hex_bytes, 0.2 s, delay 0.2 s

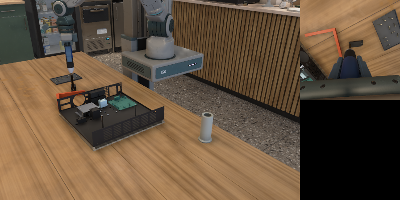R -377 373 1229, -1 100 0, -25 0 97, 33. Base. Camera 1304, 0 43 90, 100 0 0

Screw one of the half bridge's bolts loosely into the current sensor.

800800800800800800CB5800800800
